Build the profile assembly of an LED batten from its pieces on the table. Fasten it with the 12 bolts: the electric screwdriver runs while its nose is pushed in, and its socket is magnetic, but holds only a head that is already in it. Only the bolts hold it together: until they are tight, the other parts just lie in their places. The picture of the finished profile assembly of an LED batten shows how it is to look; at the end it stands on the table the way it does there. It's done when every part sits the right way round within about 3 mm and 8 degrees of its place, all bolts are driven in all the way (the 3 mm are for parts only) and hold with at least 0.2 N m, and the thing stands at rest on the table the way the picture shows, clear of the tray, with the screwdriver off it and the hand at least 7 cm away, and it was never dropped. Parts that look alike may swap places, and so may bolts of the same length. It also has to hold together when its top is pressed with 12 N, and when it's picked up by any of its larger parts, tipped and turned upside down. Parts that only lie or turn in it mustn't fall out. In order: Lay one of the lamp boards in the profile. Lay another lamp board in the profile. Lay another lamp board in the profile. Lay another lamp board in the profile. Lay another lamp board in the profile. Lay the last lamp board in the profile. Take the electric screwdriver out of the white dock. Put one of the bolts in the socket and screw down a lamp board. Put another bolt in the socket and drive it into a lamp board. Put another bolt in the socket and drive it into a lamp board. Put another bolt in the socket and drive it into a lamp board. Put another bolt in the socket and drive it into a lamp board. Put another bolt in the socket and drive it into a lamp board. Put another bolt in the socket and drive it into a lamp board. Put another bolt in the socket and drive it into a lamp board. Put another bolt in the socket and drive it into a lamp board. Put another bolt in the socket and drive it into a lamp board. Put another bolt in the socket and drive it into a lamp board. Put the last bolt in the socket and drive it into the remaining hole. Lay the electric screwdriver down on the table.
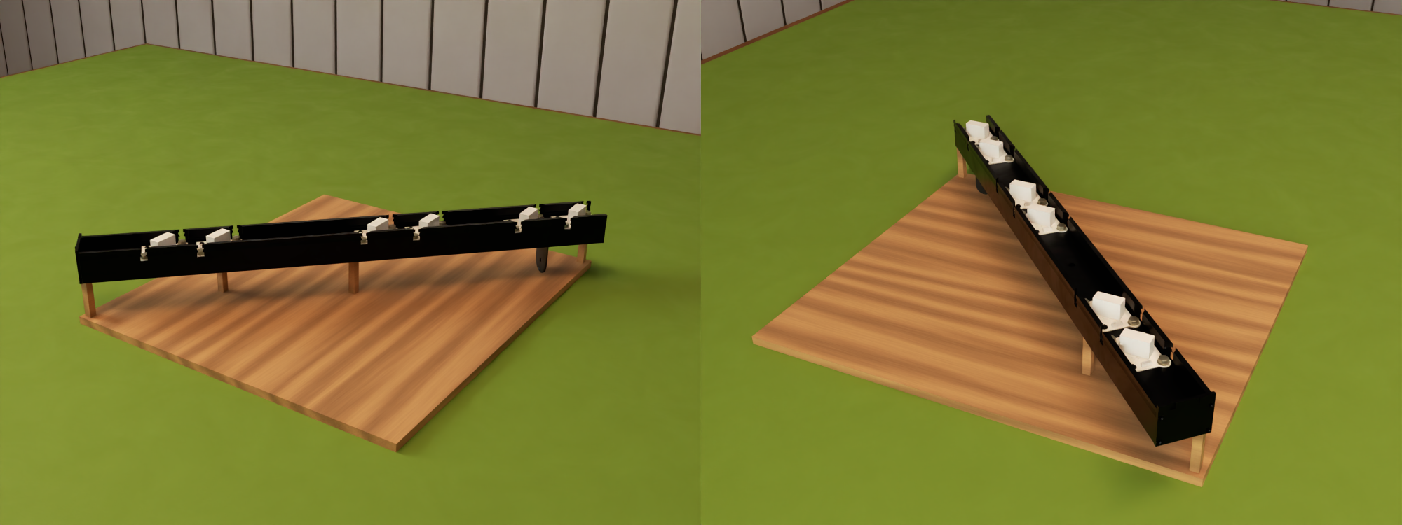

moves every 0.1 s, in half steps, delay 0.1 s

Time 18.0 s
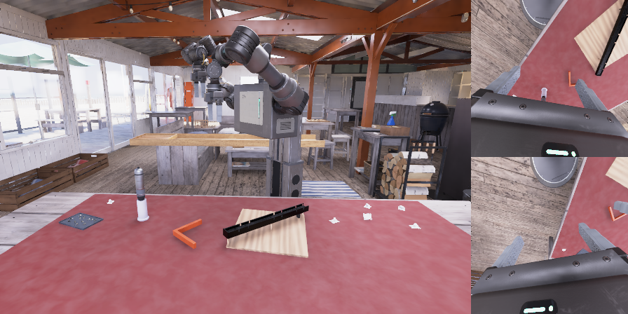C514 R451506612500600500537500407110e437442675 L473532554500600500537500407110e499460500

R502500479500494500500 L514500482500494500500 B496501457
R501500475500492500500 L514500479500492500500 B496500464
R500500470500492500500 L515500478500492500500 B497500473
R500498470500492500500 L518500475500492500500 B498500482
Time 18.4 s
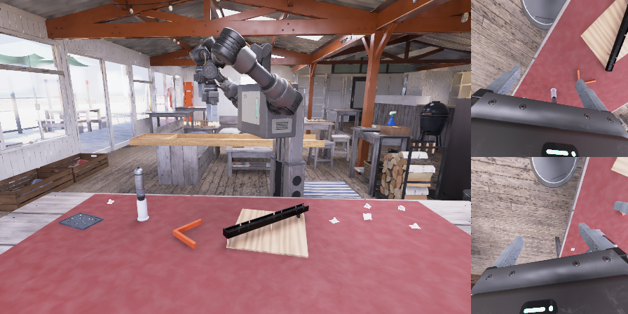C514 R453507621501600500530500405110e446442683 L470532561500600500530500405110e491460503

R500500470500492500500 L518498475500492500500 B500500491
R499500469500492500500 L517500474500492500500 B505500497
R500500473500492500500 L514500479501492499500 B518500500
R495500480 L506502483 B533500500
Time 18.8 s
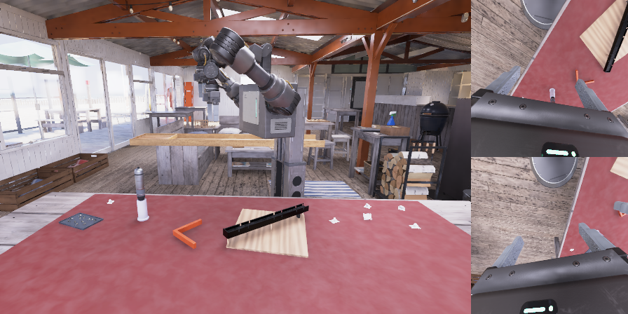C514 R453506617500600500533500406110e444441678 L472532557499600500533500406110e490461498

L496504490 B547500499
R483506494 B556500498
L490504498499500499500 B559500499
L499500501 B557500499
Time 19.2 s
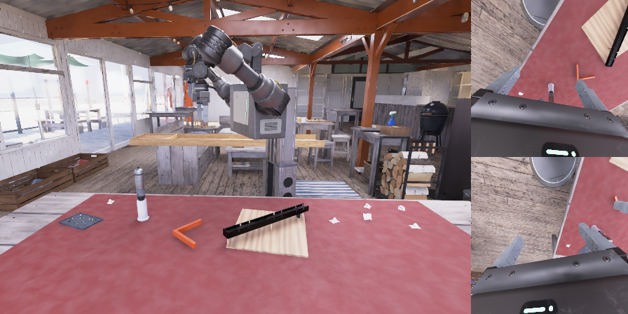C514 R433507608501600500534500406110e423441669 L453532549500600501535500406110e470461489

B548500499
B535500499
L510496502 B520500500
R511496503 B508500502
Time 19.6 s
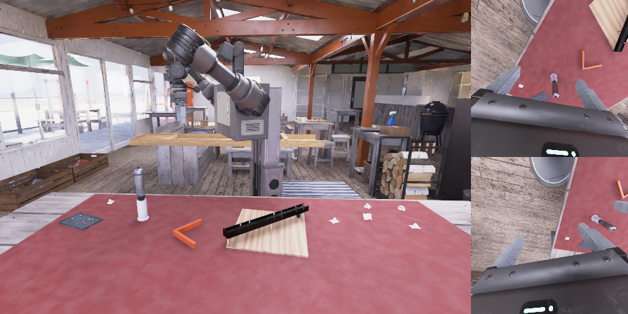C514 R415507601501600500534500406110e409441664 L435533542501600500535500406110e455461484

R510496499499498501500 L511496501500498500500 B501500508
R508498490499496501500 L515496492500496500500 B500500517
R501500477500492500500 L515500481500492500500 B500500526
R497502467503492500500e533470483 L514502474501492501500 B501500533
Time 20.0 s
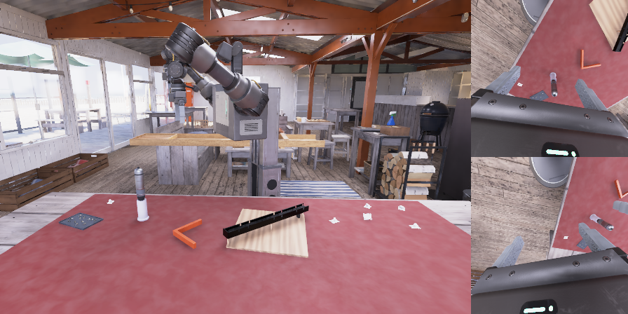C514 R416506596500600499540499408110e406441658 L440532538500600500540500409110e461461480

R500500467501492501500e557450491 L515502475501492501500 B502500540
R506498473500494500500e562450497 L521500481500494500500 B503500547
R511496479499492501500e550464495 L523498487500492500500 B503500553
R508498482499494501500e541472492 L518498490500494500500 B503500559
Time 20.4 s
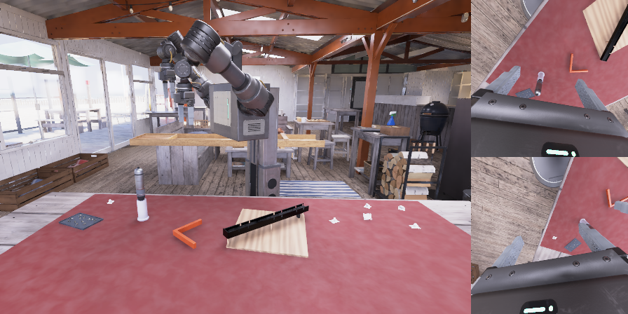C514 R417506577500600500556500417110e409432642 L451532525500600500556500417110e480461470

R504500480500494500500e539476492 L513498488500494500500 B503500566
R504502478500494500500e534480490 L515502487500494500500 B503500570
R507500481500494500500e529484493 L518502487500494500500 B504500574
R511498485500494500500e526486496 L517500492500494500500 B504500579
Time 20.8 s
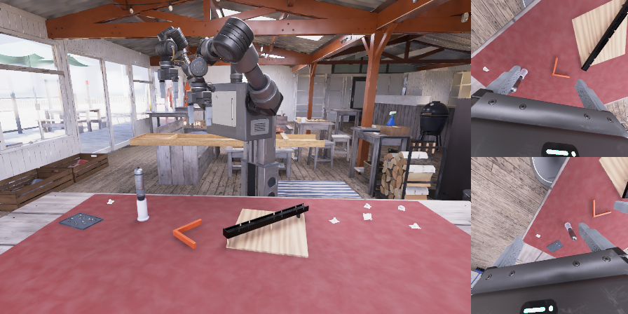C514 R423507557500600500572500431110e409428619 L467532513500600500572500431110e509462464

R503498492501500501500 L517498495 B504500582
R496500498501504504500 L514498498500496500500 B504501584
R493498501501504504500 L510498499 B505501585
R494500500e513494502 L506500500 B505501585
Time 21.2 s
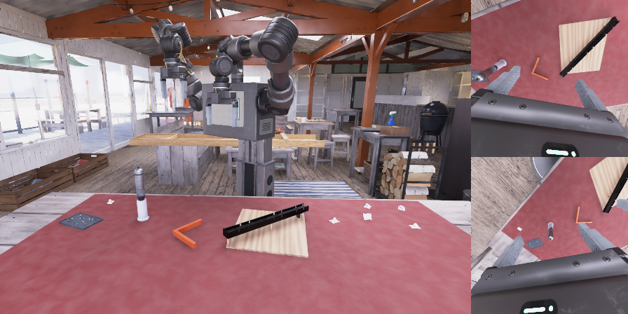C514 R435506535498600501587502450110e410427592 L491532504500600500588501453110e544462466

R496500498 B504501585
L503500500 B504501585
R500498503499502501500 B504501585
R503498503500500500500 L500500500 B504501581
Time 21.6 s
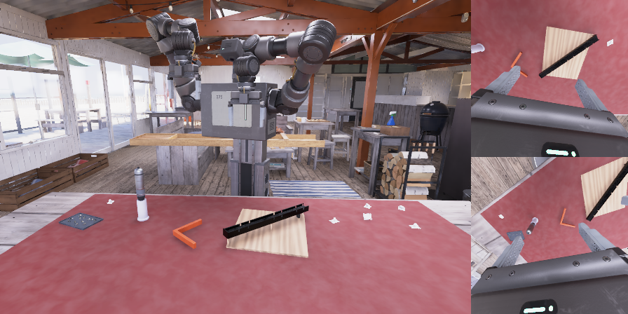C514 R452506516497600501596503473110e415426567 L515532501500600500597500477110e576462478

R504500504500498497500 L494500500 B504501577
R504500504499496496500 L489500499500502500500 B504501574
R505500506500496494500e483508494 L486500499 B504501570
R498500507e481510488 L486500499500504500500 B503501566
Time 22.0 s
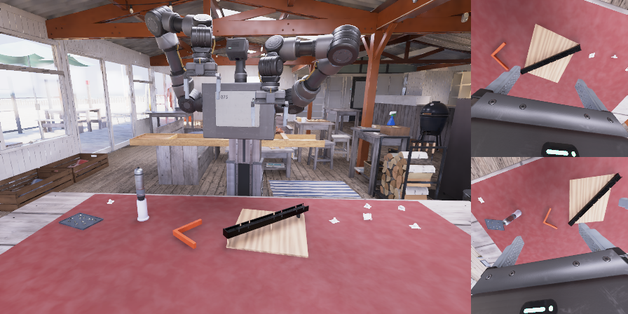C514 R471506505499600500600501497110e421427545 L535532503499600500600501499110e598462493

R490500507501502499500e478512485 L486498496500504500500 B503501559
R484500506500506500500e475514485 L485500495500506500500 B502501552
R480500507500506500500e474518480 L481500493499506499500 B502500547
R477500505500506500500e473522476 L479500492499506499500 B502500540
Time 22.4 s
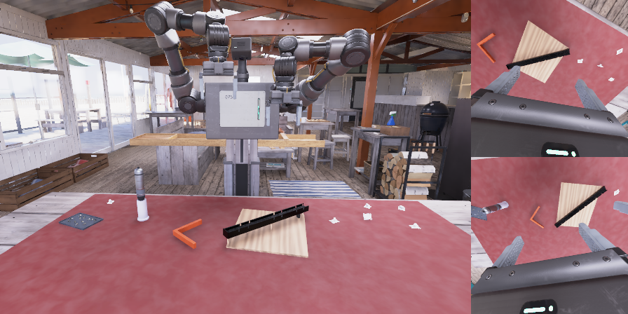C514 R486506500500600501599500513110e426430527 L548532507500600500599500513110e610462506

R477500505500506500500e473526470 L478498490500506500500 B502500533
R477502505500508500500e474530462 L479500489500508500500 B501500523
R474500504500508500500e472534460 L476500489500508500500 B500500516
R471500507500508500500e475530466 L474498489500508500500 B500500508
